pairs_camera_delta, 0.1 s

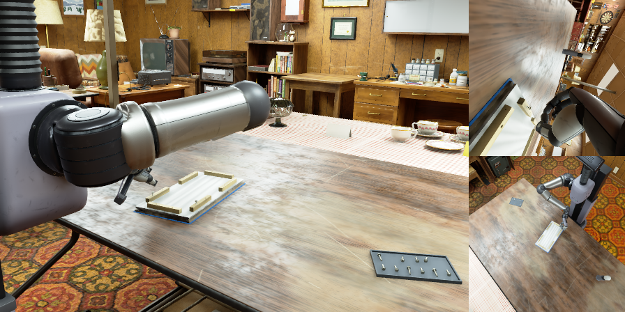R -205 66 1122, 55 46 69, -67 -25 70, 0, tips 15 33 89, 16 46 90, 5 36 61, -8 34 54. Base. Camera 438, 1 -96 -27

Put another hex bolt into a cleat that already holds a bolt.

position x=+19 y=-1 z=-11 rotation rx=-3.1 ry=+9.8 rz=+7.5 thumb thumb_x=-1 thumb_y=-3 thumb_z=+2 index index_x=-1 index_y=+3 index_z=+2 middle middle_x=+0 middle_y=+0 middle_z=+1 ring ring_x=+0 ring_y=+0 ring_z=+1 | base forward=+0 left=+0 turn_left=+0.0
